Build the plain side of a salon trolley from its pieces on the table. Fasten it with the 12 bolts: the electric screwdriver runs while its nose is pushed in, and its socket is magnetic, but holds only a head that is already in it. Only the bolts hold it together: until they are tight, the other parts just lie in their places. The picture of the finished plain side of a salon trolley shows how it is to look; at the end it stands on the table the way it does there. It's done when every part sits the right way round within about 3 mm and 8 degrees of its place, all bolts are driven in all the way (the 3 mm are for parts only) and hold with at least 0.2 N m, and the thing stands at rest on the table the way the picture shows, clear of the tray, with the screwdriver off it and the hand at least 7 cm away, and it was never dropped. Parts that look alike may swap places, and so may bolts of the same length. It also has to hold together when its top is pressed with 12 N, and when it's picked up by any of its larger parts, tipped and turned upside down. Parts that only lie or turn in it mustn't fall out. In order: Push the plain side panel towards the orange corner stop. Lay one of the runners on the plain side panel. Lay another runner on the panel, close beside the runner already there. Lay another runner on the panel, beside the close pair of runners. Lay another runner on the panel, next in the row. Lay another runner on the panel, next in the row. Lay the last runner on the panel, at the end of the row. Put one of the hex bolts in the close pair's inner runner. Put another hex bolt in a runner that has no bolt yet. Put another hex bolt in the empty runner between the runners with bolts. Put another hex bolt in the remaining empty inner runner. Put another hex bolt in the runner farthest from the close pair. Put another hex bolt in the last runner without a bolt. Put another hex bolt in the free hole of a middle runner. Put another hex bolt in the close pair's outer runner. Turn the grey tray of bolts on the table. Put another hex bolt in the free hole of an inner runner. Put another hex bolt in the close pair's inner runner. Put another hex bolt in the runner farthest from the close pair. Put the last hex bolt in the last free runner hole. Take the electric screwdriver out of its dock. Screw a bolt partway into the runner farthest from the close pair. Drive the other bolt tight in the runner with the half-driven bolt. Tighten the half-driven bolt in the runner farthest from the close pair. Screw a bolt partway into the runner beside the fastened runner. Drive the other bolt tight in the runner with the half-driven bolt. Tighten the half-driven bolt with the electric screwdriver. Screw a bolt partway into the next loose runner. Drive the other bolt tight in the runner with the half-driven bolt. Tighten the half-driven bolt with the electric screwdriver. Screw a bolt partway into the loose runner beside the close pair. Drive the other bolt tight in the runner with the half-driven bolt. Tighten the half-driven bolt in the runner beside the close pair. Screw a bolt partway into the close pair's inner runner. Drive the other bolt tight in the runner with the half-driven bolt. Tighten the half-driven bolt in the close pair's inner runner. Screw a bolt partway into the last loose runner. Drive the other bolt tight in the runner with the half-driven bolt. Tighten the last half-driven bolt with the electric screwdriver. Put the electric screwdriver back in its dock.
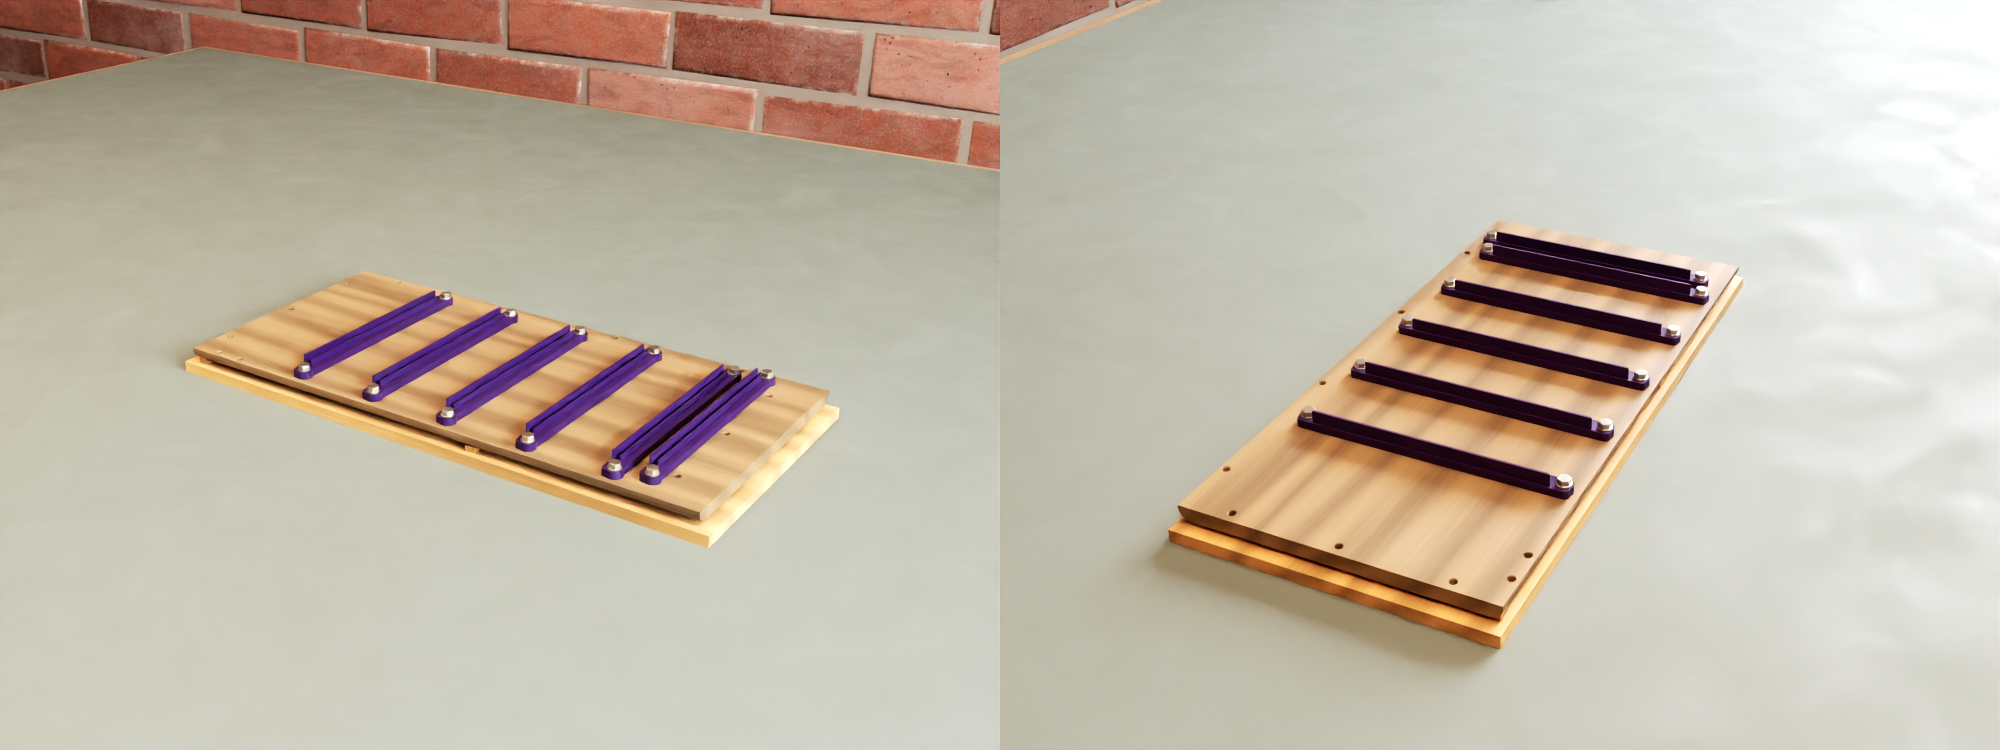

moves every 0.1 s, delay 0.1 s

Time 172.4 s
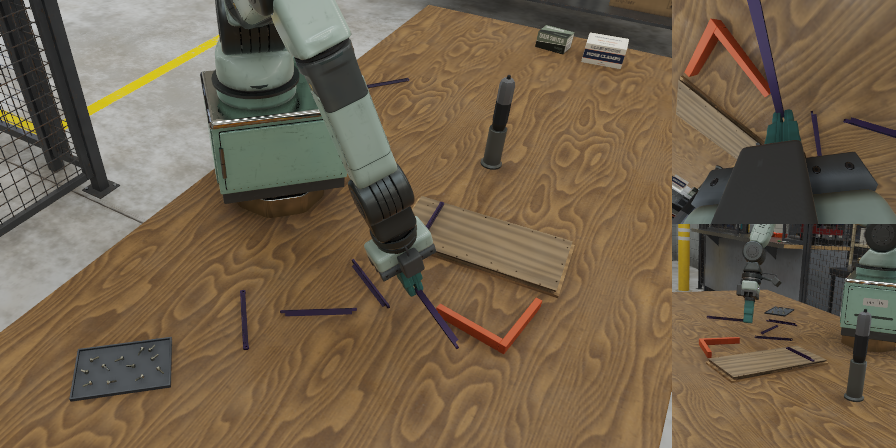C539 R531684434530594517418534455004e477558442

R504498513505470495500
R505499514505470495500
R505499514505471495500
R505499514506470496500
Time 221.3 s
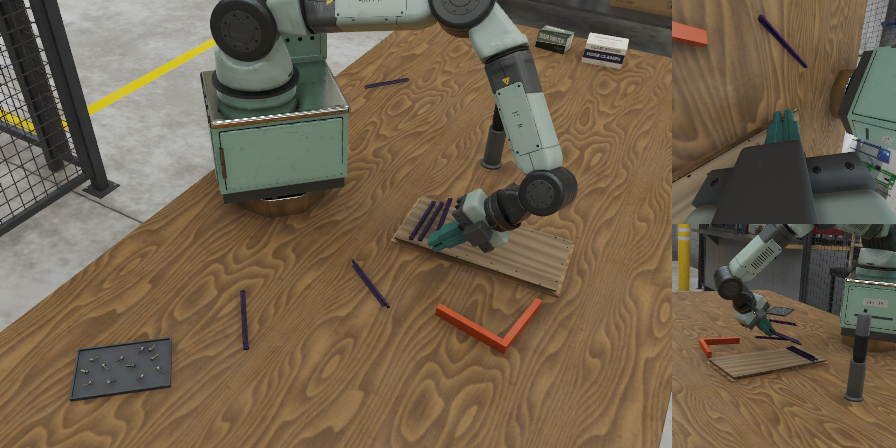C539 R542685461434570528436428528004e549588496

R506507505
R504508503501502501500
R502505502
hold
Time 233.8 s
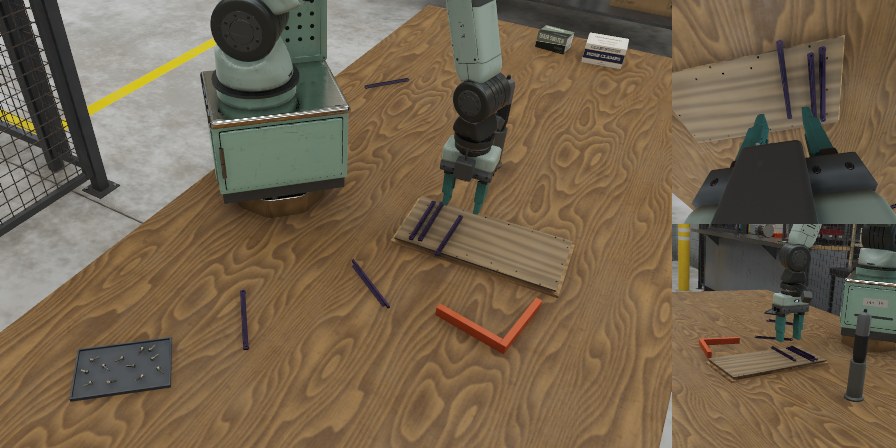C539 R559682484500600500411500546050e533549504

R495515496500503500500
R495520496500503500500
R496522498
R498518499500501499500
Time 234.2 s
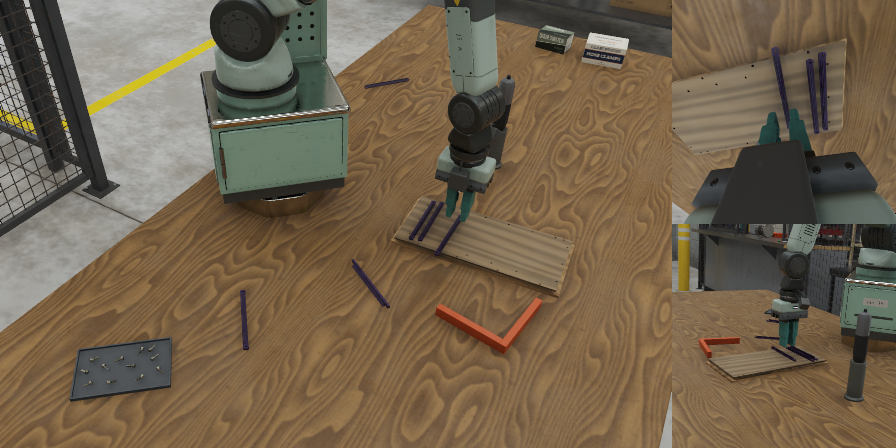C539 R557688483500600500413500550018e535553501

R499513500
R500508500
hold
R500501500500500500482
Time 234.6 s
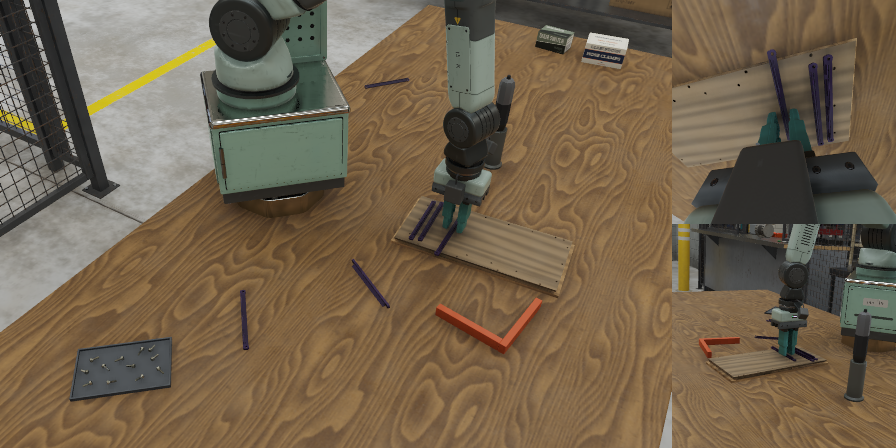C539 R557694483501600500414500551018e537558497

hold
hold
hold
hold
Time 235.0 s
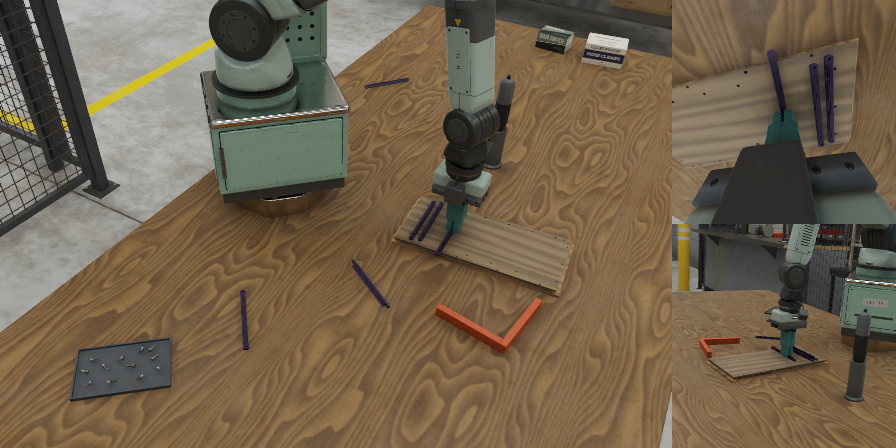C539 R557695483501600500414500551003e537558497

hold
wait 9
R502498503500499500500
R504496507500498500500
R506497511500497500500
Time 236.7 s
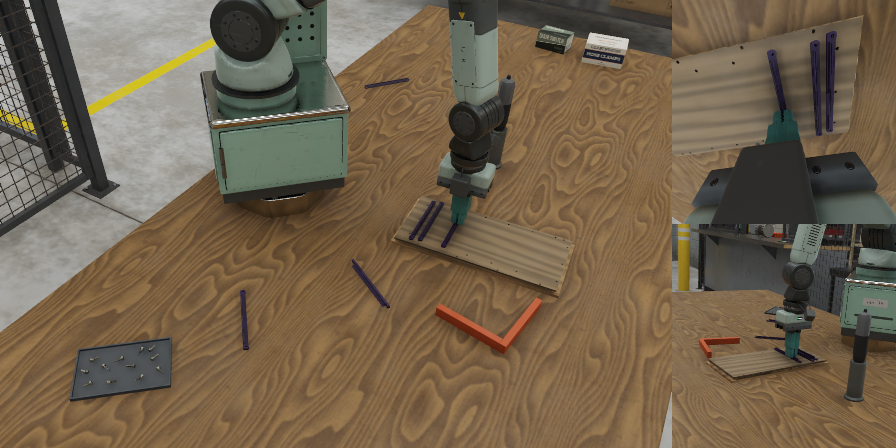C539 R560694488500600500412500547003e538557502

hold
hold
Re502501505
hold
hold
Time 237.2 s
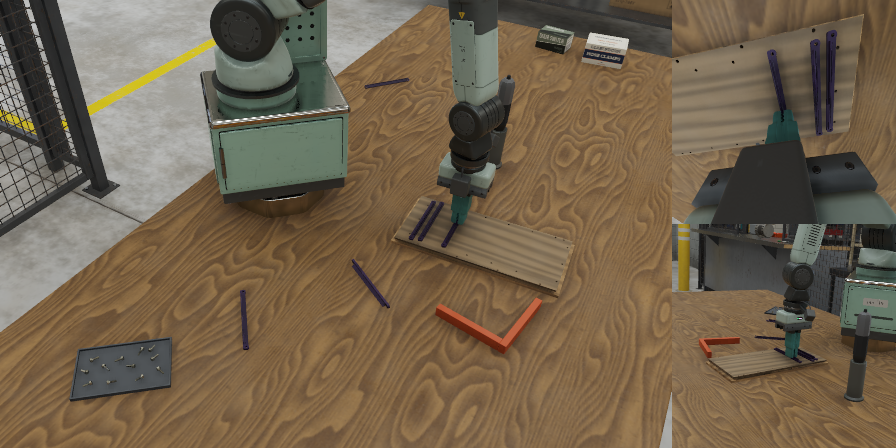C539 R560694488501600500412500547003e539558503

hold
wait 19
R500501500
R500502500
R500502500
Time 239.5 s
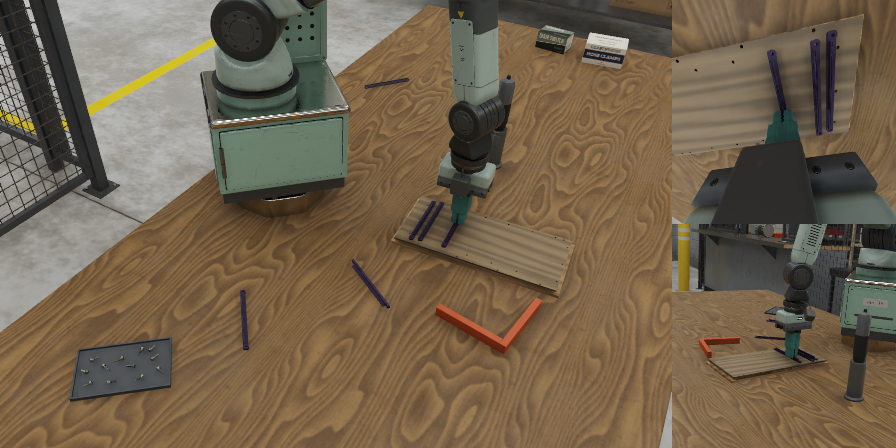C539 R560694488501600500412500547003e539558503

hold
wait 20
R500501500500500500514
R500501500500500500507
R500500500
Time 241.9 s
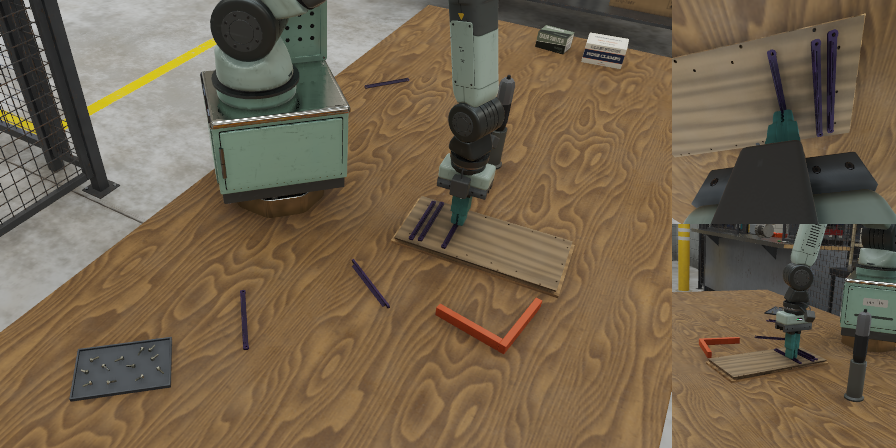C539 R560695488501600500412500547003e539558503

hold
hold
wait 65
R500495500
R499489498
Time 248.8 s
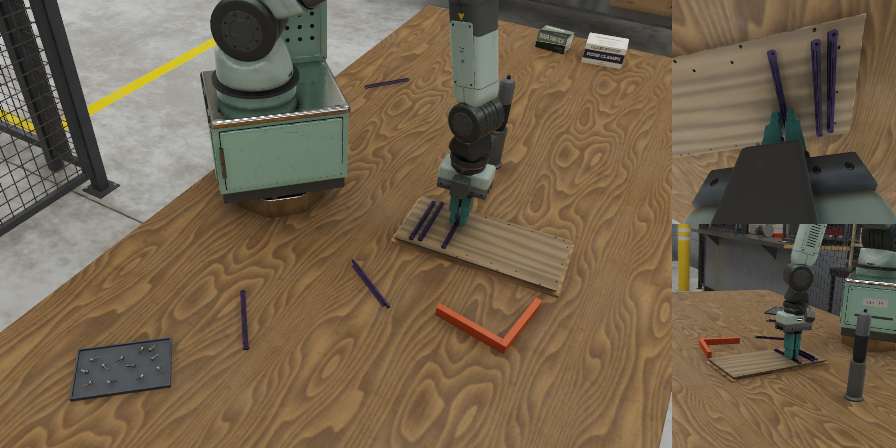C539 R560694488501600500412500547010e539558503

R493486488500498500500
R486485476500495501500
R478486466500493501500
R473487461500492500540
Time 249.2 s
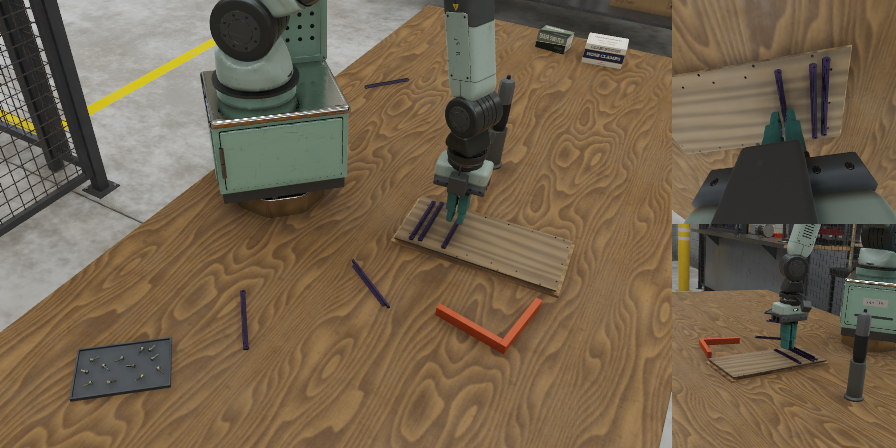C539 R554688479500600500409500541010e533552497

R469490460500492500540
R467491461500492500540
R463493464500492500534
R462493466500492500500
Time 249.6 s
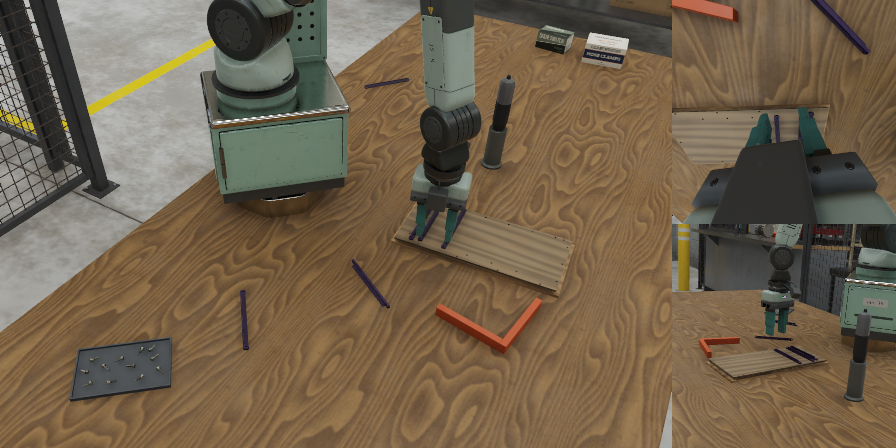C539 R542684464500600500405500531048e525548485

R459494468500492500500
R458494470500493500500
R456494473500493501500
R455495477500492501500
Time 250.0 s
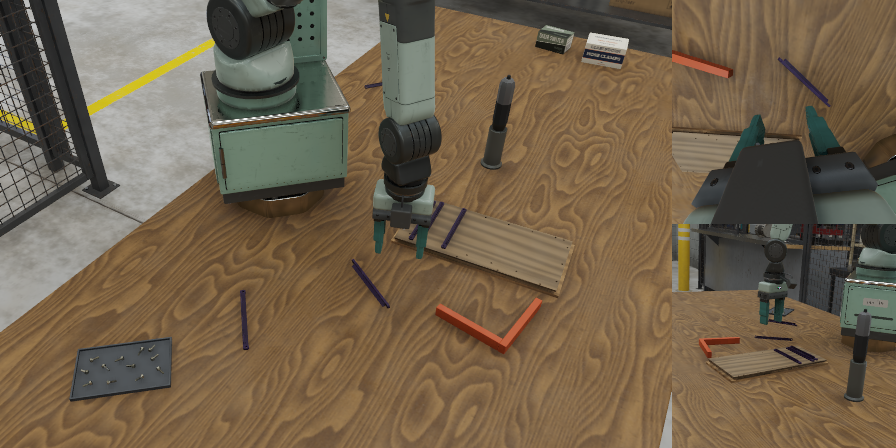C539 R523681451501600500402501520060e512545472

R453495479500492500500
R450496481500492500500
R451496485500492500500
R450496489500492500500
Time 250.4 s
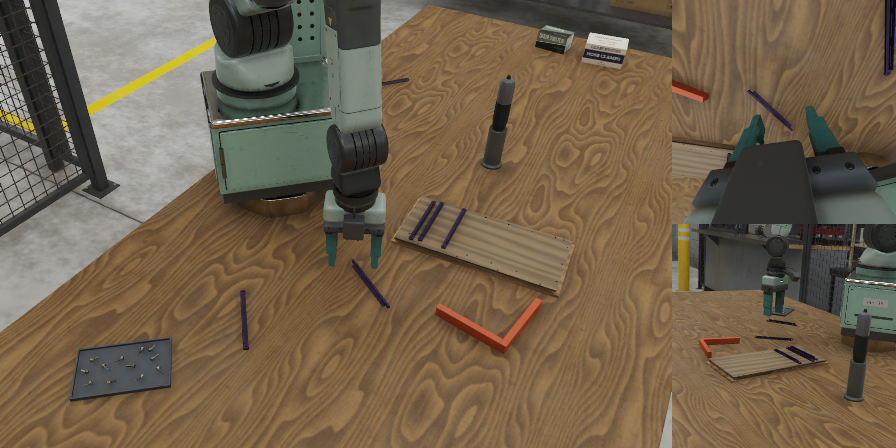C539 R503679442500600500400500508060e496542462

R448496492500492500500
R448497495500492501500
R449497499500492501500
R449497502500492500500
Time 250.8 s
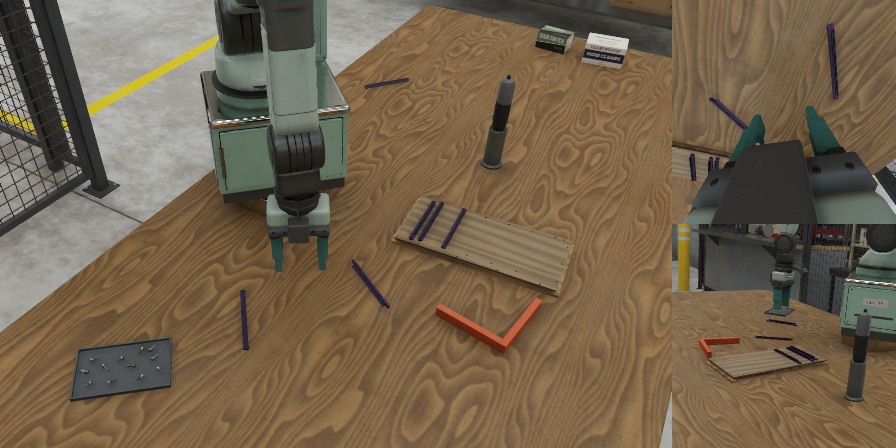C539 R480678440500600501400500495060e478539457

R454498506500492500500
R459499507500493501500
R471501506
R482502504500499500500
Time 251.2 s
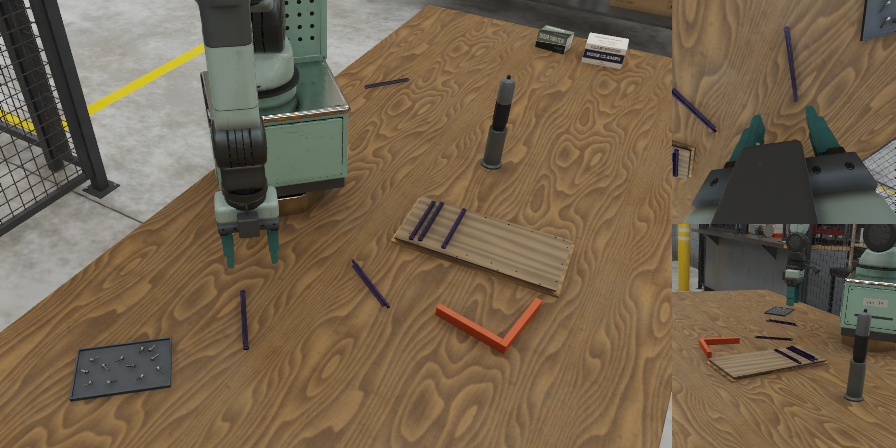C539 R461677442500600500401500484060e460538456

hold
R498500501
R500500500
hold
hold
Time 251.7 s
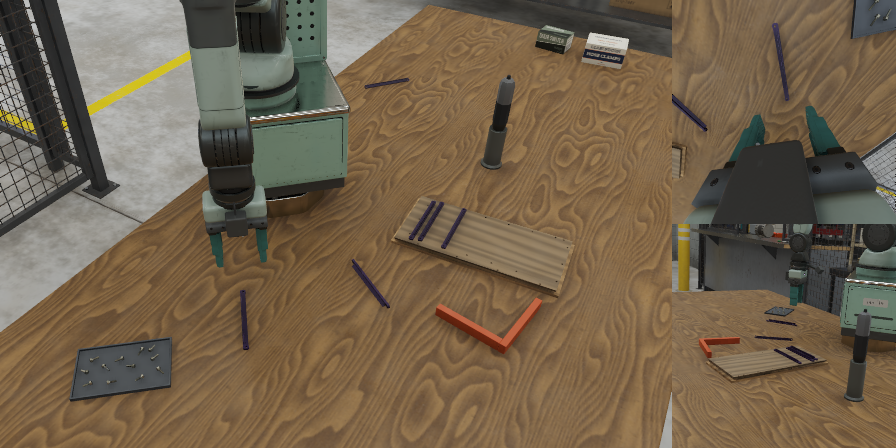C539 R458677443500600501401500484060e458538456

R500500500
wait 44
R500500500500500500460
R500502498500500500460
R500505495500500500460
R499512490500501500463
R499519485
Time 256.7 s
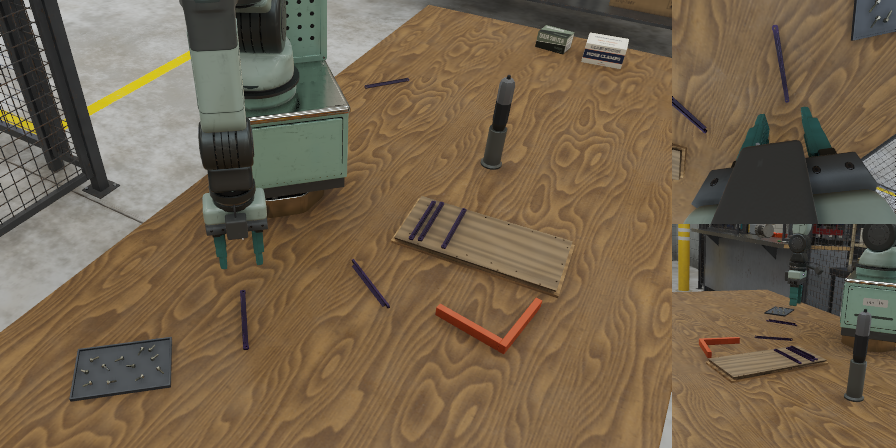C539 R458678442500600501401500484041e458539455

R499524484500501500500
R500527486499501500500
R500528490499501500500
R500528495
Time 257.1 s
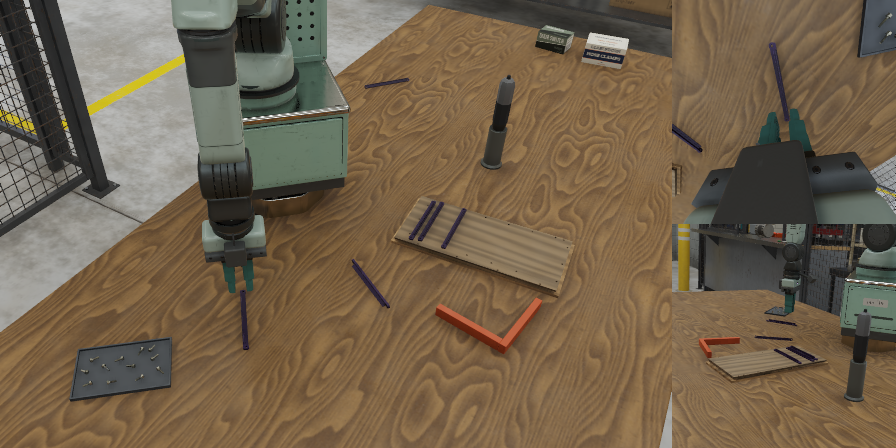C539 R458688436500600500401500486018e458549447

R499522498
R499513500
R500506499
R500502500500500500482
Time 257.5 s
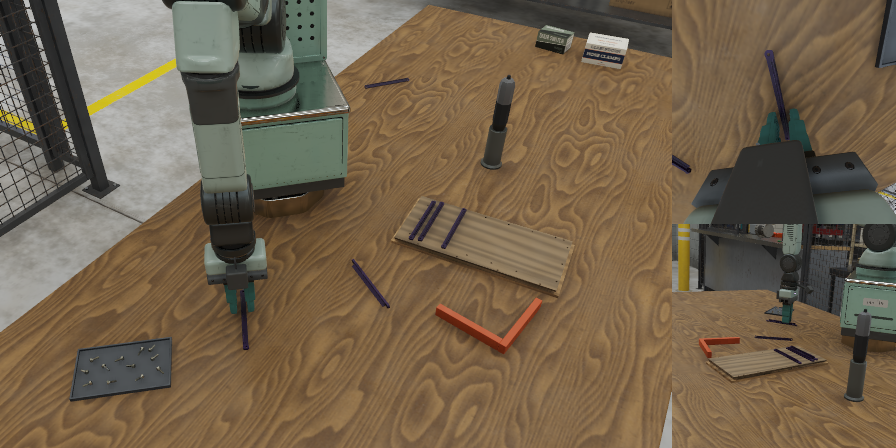C539 R458698434500600500401500486018e458558441

R500500500
hold
hold
hold
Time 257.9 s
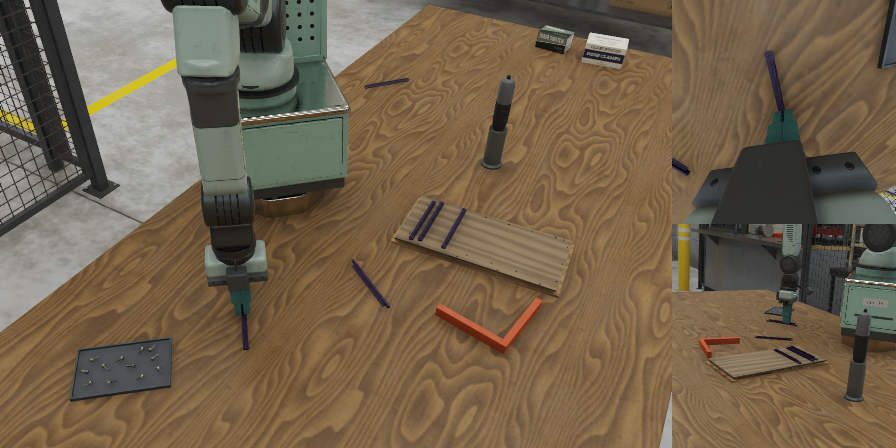C539 R458698434500600500401500486003e458558440

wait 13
R500499500
R500494500
R502488499500499500500
R508485498500495500500
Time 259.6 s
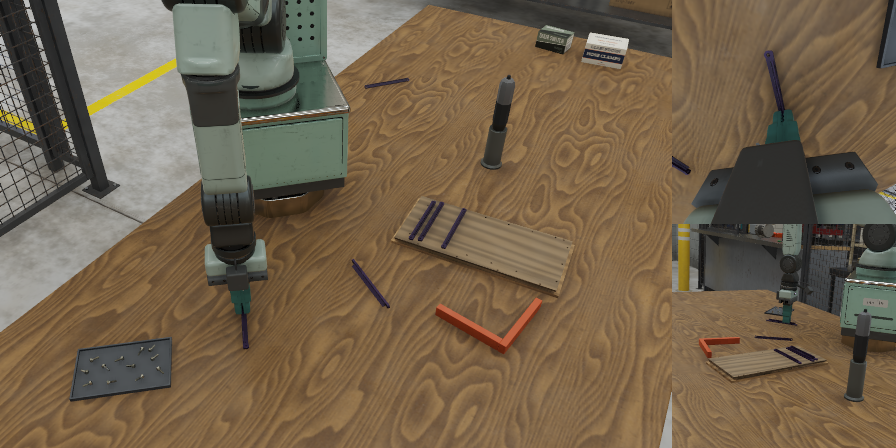C539 R458697434500600500401500486003e458557441

R514485496500490500500
R518488496500485500500
R521490495500482500500
R523492496500482500500
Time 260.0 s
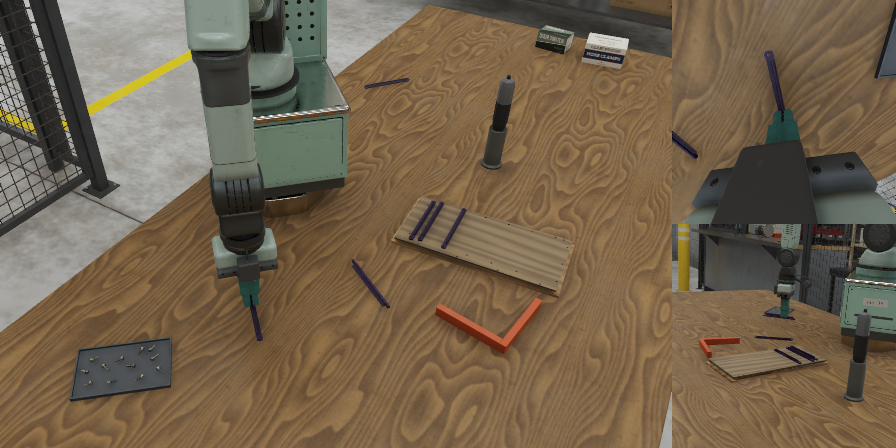C539 R463691433500600500404500473003e462552444

R523493495500482500500
R524494496500481500500
R526495497500481500500
R526495498500482500500
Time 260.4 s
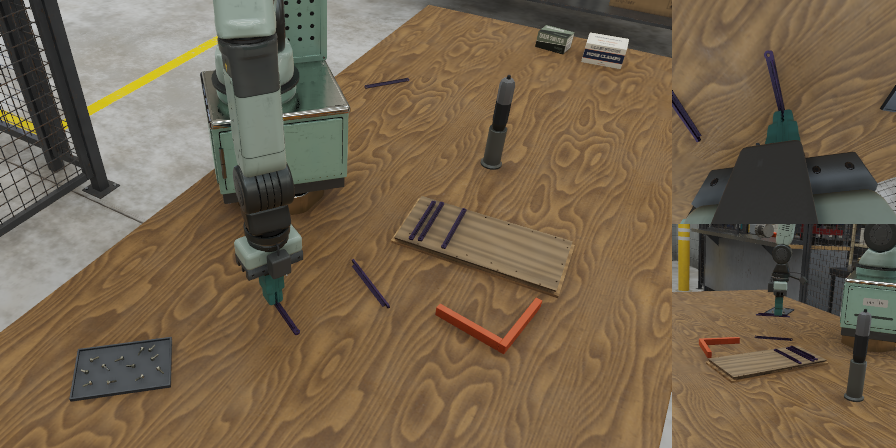C539 R474688431500600500417500444003e471549447

R526495498500482500500
R527496499500482500500
R527497501500482500500
R527497502500482500500
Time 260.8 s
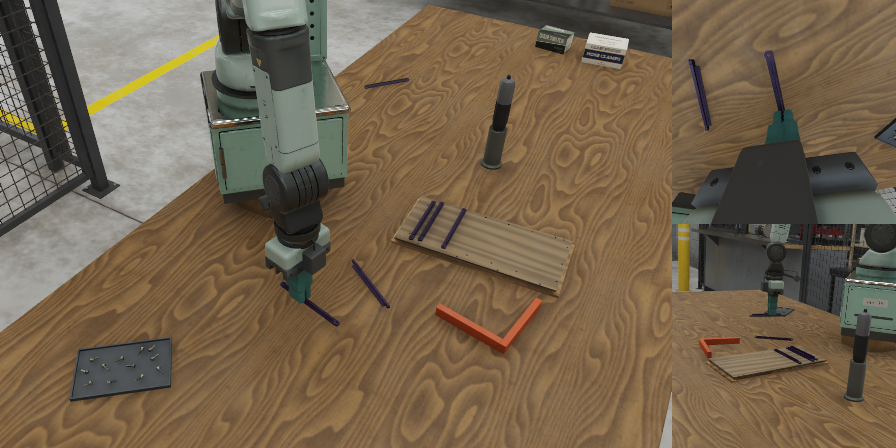C539 R484686430500600500433500426003e476548448

R527497502500482500500
R529498503500482500500
R529498504500482500500
R528498505500482500500
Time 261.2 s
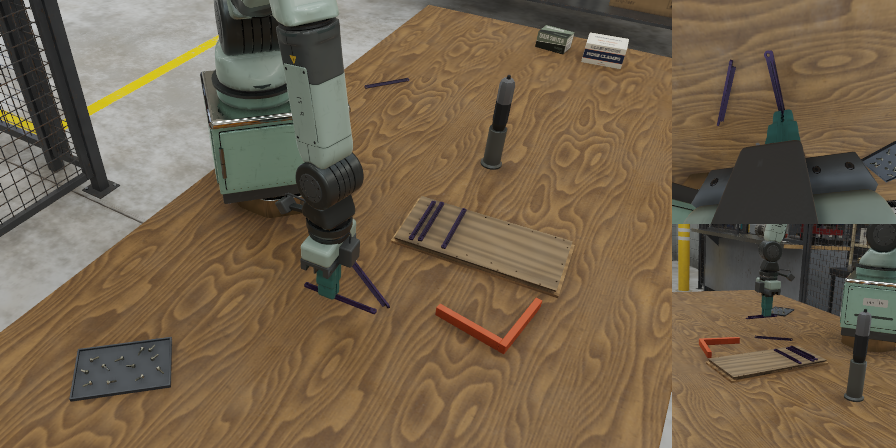C539 R496685431499600500455500411003e483548450

R528498506500482500500
R529498508500481500500
R529499508500482500500
R528499508500482500500
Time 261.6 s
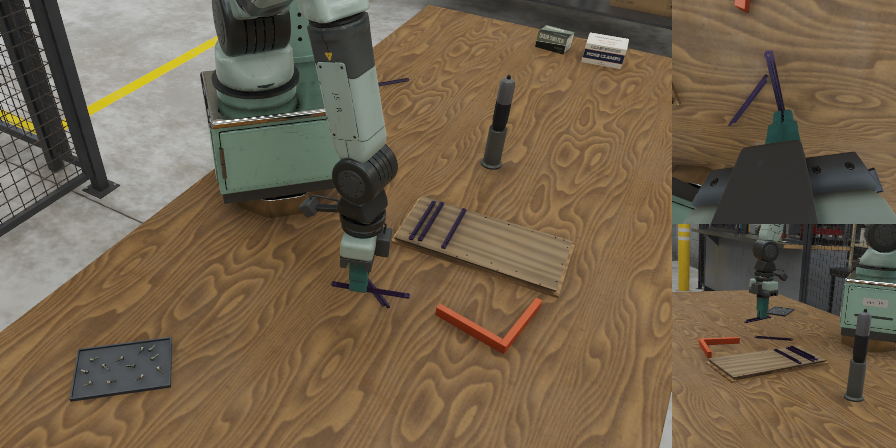C539 R509684434499600500481500402003e489548452

R529499510500482499500
R528499511500482499500
R528499512500482500500
R528499513500482500500
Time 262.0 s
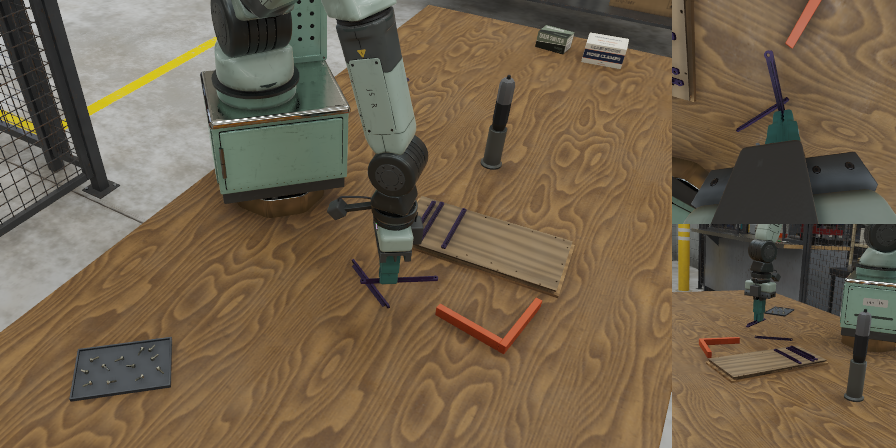C539 R521684438500600500509500400003e495549454

R528500515500482500500
R528500516500481500500
R527500516500481500500
R526500517500482500500
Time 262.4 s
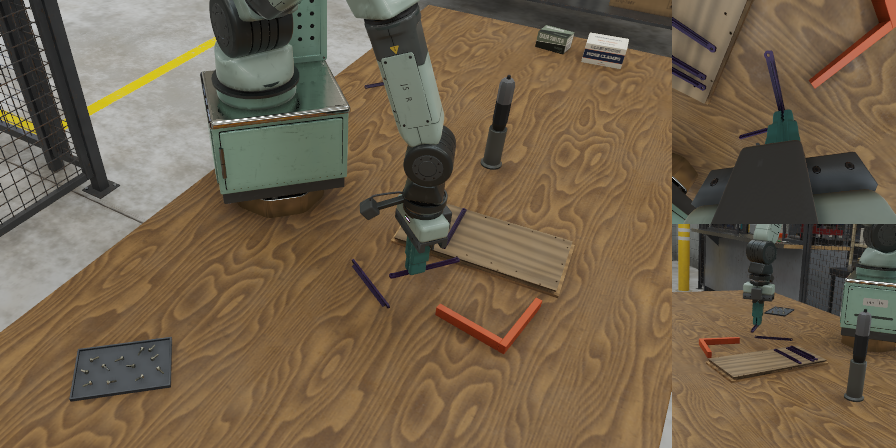C539 R535683445499600500539500408003e503551457

R526500518500482500500
R525501519500482500500
R525501520500482500500
R524501521500482500500
